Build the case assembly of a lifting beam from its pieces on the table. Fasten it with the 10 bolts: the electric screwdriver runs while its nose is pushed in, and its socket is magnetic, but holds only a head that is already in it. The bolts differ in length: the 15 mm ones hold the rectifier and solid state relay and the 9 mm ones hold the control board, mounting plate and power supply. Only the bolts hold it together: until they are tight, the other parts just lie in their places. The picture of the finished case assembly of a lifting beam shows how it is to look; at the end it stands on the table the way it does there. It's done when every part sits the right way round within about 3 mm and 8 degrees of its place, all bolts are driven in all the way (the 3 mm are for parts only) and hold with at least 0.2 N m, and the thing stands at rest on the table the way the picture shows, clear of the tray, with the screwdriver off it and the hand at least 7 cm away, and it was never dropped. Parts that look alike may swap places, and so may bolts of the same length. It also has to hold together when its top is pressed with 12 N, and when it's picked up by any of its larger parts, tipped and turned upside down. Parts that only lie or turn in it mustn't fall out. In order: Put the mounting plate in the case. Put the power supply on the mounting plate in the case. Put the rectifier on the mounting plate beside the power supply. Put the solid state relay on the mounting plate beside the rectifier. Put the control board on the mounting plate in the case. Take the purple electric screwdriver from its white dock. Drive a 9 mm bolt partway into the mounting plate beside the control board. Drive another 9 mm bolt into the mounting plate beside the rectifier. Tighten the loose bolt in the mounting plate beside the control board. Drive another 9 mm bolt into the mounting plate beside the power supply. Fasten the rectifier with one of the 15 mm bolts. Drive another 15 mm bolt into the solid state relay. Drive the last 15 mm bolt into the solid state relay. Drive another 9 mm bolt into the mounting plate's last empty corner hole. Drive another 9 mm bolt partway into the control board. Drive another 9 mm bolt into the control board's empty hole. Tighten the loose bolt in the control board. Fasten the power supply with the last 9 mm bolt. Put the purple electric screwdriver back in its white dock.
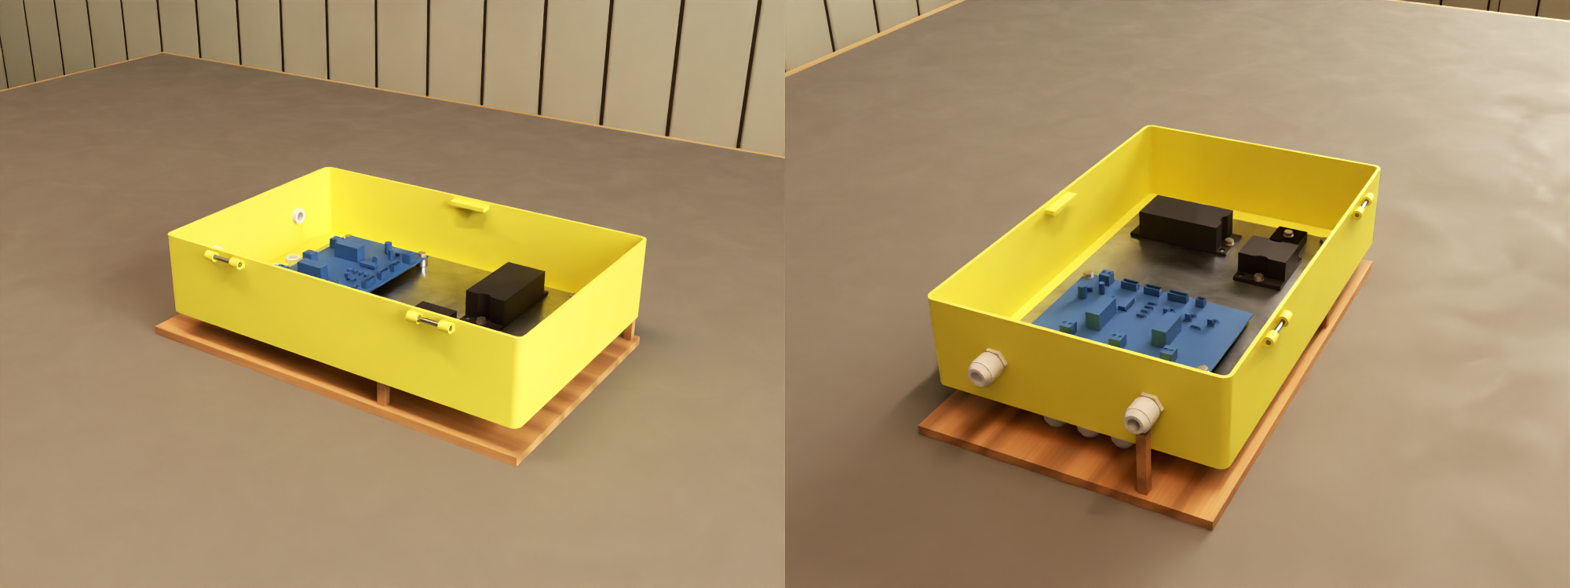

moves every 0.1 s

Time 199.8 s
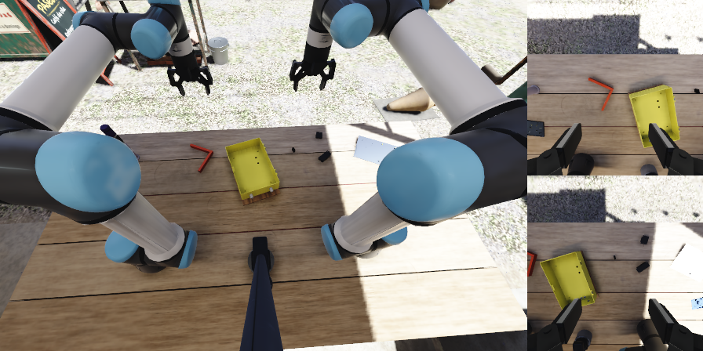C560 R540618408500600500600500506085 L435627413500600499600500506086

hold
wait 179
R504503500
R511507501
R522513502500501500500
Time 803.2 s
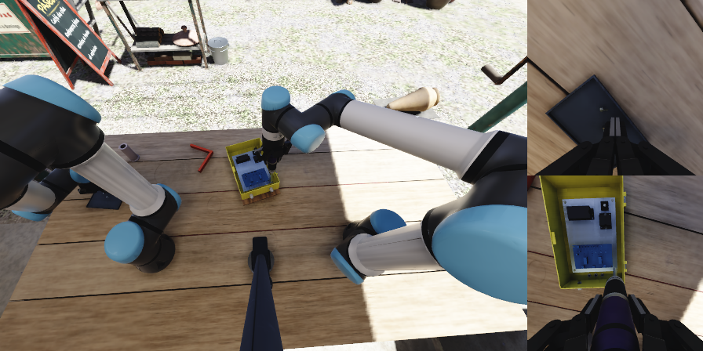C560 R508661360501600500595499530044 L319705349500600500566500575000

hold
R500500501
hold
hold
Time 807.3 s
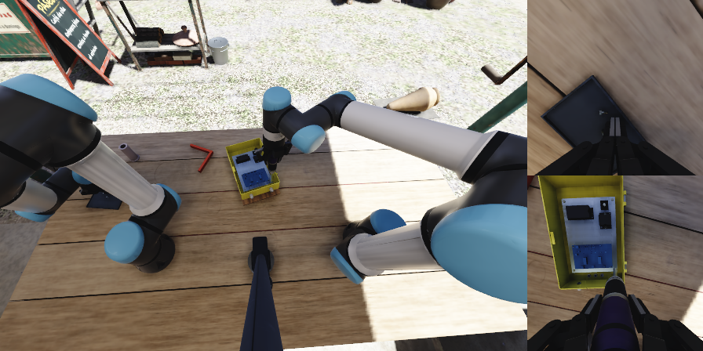C560 R508662360500600499595500530044 L319708349500600500566500575000

L504500497
L504500496
L504500496
L505500496
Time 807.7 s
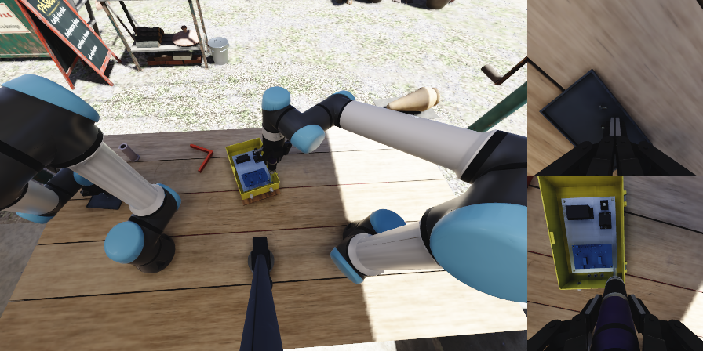C560 R508662360501600499595500530044 L321708347500600500566500575000

L505500496
L505500496
R500505500 L505500495
L505500496
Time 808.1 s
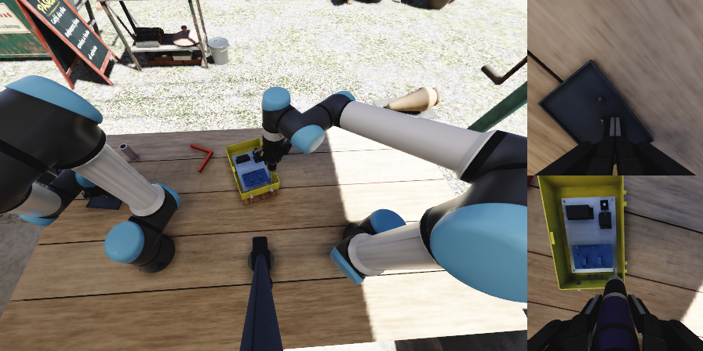C560 R508663360501600499595500530044 L323708345500600500566500575000

R500505499 L504500496
L504500496
L505500496
R500505500 L505500496
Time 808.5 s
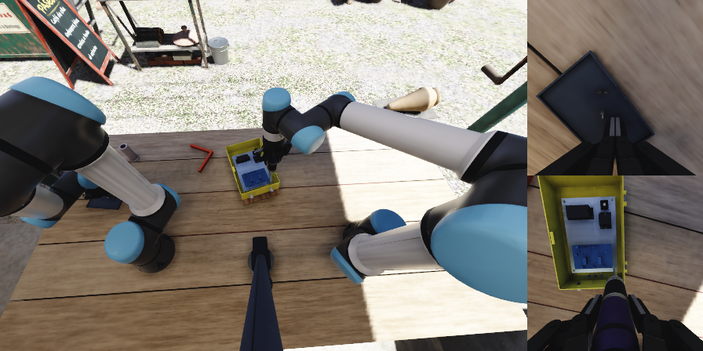C560 R508663360500600500595500530044 L325708344500600500566500575000

L504500496
L503498497
R500505500 L502494498
L500490500
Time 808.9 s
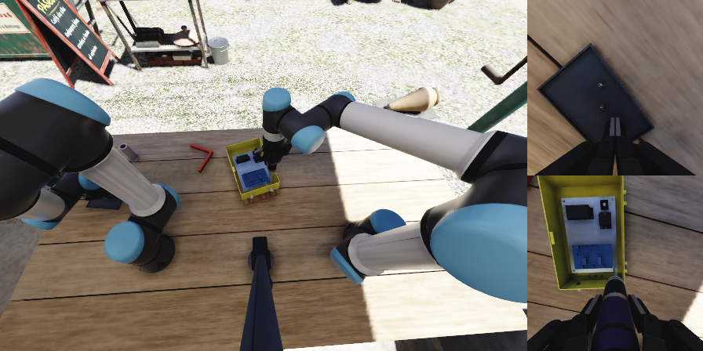C560 R508663360500600499595500530044 L327706342500600501566500575000

L498487502
L498490502
L498495501
hold
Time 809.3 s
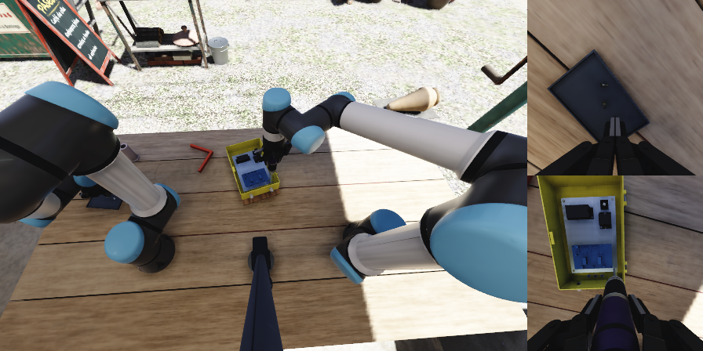C560 R508663360500600499595500530044 L326702343500600500566500575000

hold
hold
hold
R500505500
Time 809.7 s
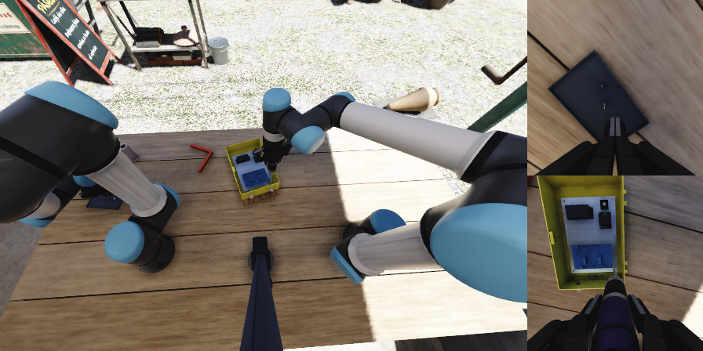C560 R508663360500600499595500530044 L326702343500600500566500575000

hold
hold
hold
hold
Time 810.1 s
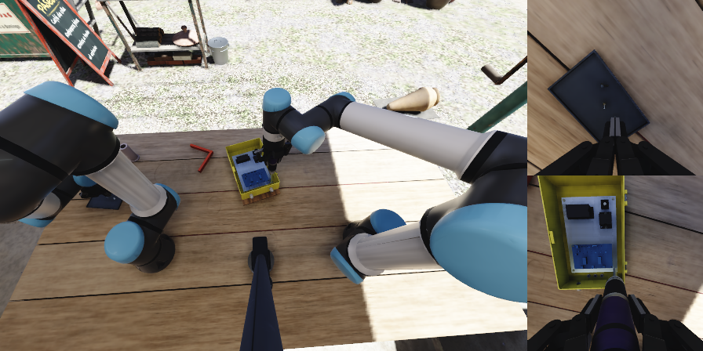C560 R508663360500600499595500531044 L326702343500600500566500575000

hold
hold
hold
hold
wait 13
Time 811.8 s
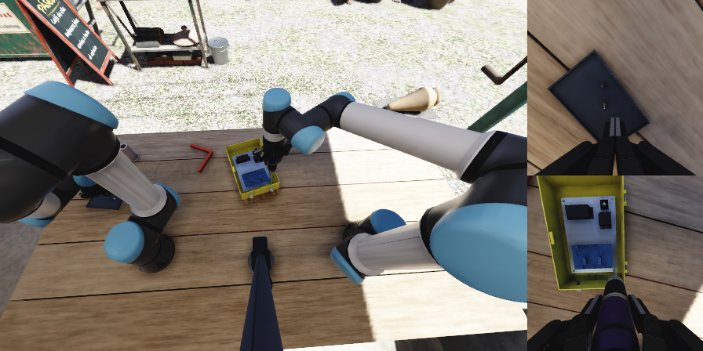C560 R508663360500600499595500530044 L326702343500600500566500575000

hold
hold
hold
hold
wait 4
